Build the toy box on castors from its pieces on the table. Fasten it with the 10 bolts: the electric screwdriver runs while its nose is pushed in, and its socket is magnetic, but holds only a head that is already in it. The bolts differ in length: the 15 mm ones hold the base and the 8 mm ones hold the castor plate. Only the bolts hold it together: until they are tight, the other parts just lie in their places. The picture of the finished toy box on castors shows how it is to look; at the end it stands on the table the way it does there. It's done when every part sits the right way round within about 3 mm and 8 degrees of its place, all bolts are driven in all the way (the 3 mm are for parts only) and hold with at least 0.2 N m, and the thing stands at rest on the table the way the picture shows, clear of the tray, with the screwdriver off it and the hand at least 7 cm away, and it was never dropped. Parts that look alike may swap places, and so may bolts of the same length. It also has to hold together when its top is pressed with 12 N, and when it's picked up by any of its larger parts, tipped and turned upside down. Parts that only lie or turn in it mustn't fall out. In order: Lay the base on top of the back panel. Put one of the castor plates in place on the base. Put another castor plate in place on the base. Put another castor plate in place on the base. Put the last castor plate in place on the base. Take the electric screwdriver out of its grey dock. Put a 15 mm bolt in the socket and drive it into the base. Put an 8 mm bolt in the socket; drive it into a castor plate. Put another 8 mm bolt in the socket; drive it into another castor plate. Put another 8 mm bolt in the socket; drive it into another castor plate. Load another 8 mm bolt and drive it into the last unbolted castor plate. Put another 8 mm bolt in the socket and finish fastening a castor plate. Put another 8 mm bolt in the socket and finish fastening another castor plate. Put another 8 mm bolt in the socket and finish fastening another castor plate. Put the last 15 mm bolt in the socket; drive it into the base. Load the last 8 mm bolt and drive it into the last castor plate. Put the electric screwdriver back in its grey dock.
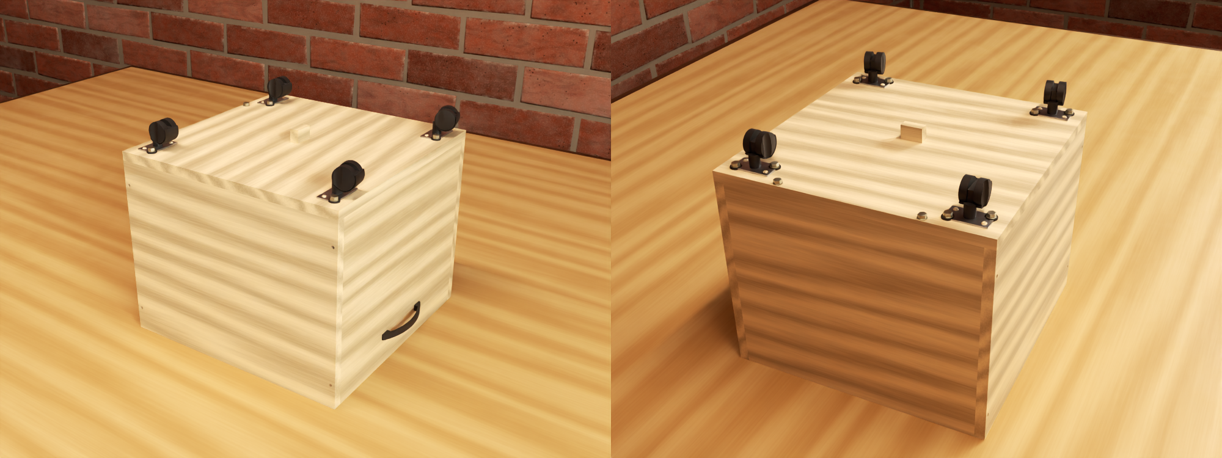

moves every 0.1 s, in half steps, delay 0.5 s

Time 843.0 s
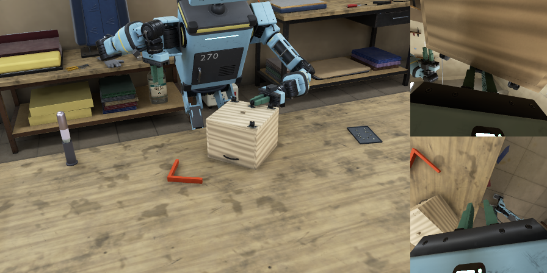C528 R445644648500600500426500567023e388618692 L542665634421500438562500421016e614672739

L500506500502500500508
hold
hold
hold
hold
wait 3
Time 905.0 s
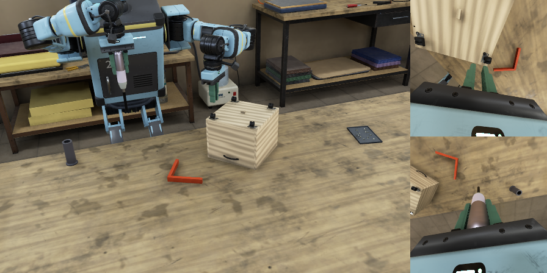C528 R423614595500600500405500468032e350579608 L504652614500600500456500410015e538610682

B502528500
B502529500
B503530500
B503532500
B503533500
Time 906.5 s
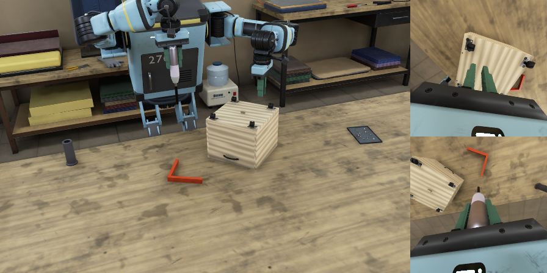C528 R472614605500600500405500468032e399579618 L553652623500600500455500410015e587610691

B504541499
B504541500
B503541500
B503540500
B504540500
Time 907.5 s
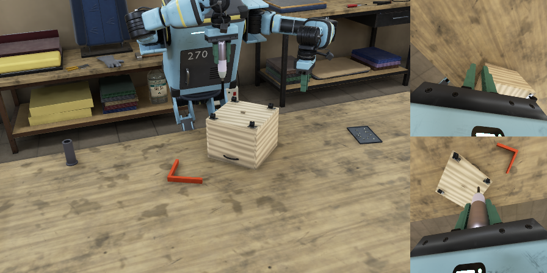C528 R515614613500600500405500469032e442579627 L596652632499600500455500410015e631610700

B503537500
B504536500
B504535500
B503533500
B503532500
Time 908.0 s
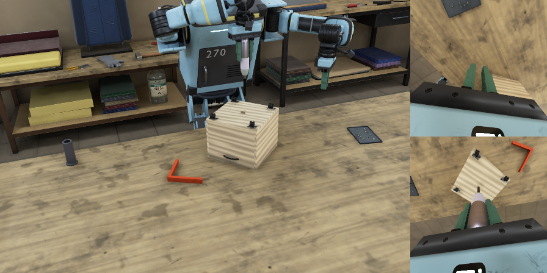C528 R536614617500600500405500469032e463579631 L617652636499600500455500410015e651610704

B503531500
B503530500
B503528500
B502526500
B502525500
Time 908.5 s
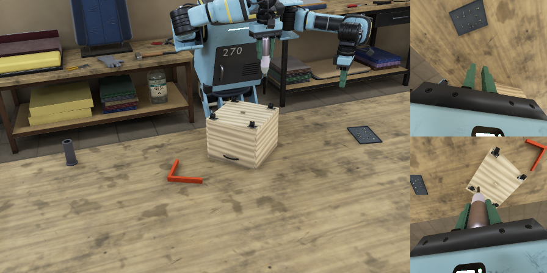C528 R554614621500600500405500469032e481579634 L636652640499600500455500410015e670610708

B502524500
B502522500
B502520500
B502518500
B502516499
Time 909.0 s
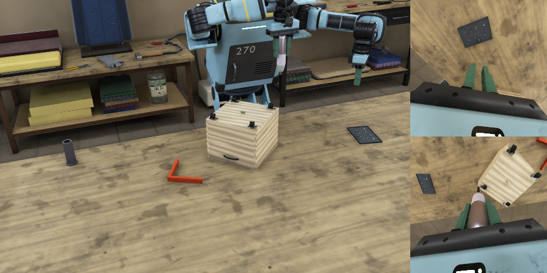C528 R569614624500600500405500469032e496579637 L651652643499600500455500410015e685610711

B501514500
B501512500
B501510500
B501509500
B501507500
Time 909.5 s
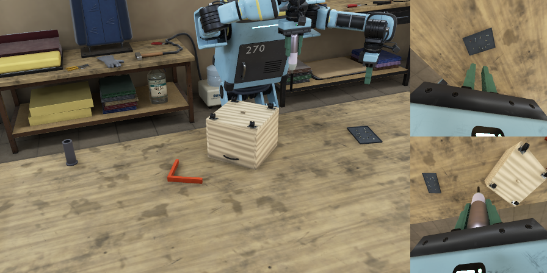C528 R580614626500600500405500469032e506579639 L661652645499600500455500411015e695610713

B501504500
B500502500
hold
hold
hold
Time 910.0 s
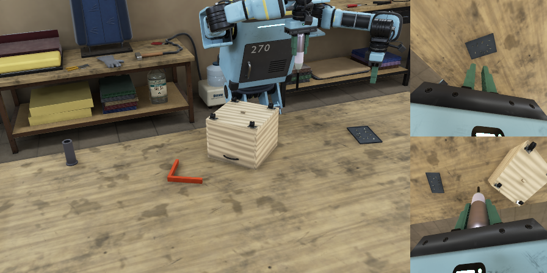C528 R585614627500600500405500469032e512579640 L666652646499600500455500411015e700610714

hold
hold
hold
hold
hold
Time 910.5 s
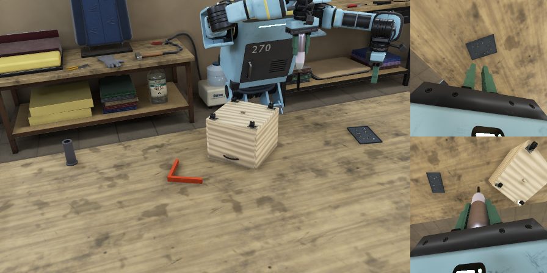C528 R585614627500600500405500469032e512579641 L667652646499600500455500411015e701610714

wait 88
L500502500500500500495
L502510502500496500500
L503524503500492500500
L505550505500488500500
L509574504500486500500
L507594503500484500500
L504602499500482500500
L506604499500482500500e495536503
L506600499498482500500
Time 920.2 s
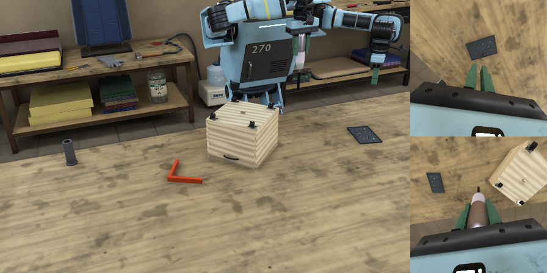C528 R585614627500600500405500469032e512579641 L667656646499600500459500409010e701613715

L506598501498482498500
L507596503500484500500
L506582499500488500500
L505566497498490500500
L502546498
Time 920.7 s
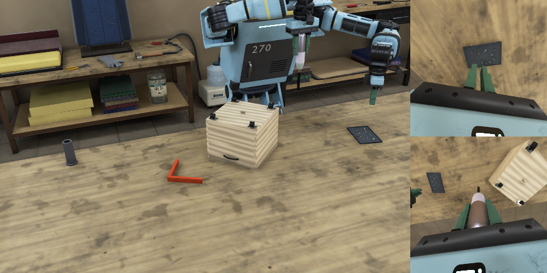C528 R585614627500600500405500469032e512579641 L669682646500600500474500403010e700623717

L500528500
L500514500
L500508500
L500506500
L500504500e501494496
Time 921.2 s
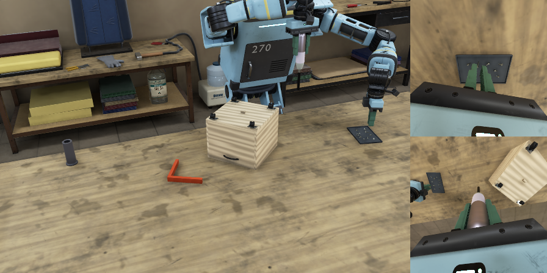C528 R585614627500600500405500469032e512579641 L671704646499600500486500401010e697633716

hold
hold
hold
hold
hold
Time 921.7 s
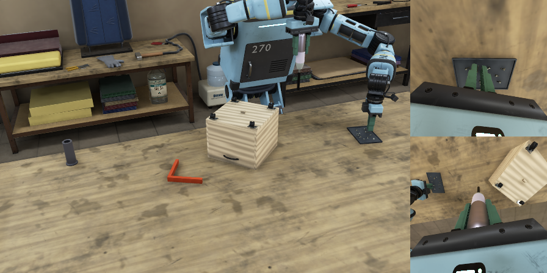C528 R585614627500600500405500469032e512579641 L671708646499600499486499401010e697633716

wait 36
L498502500
L498504502
L498506502
L498506502
L498506500
L498508500
L500508500
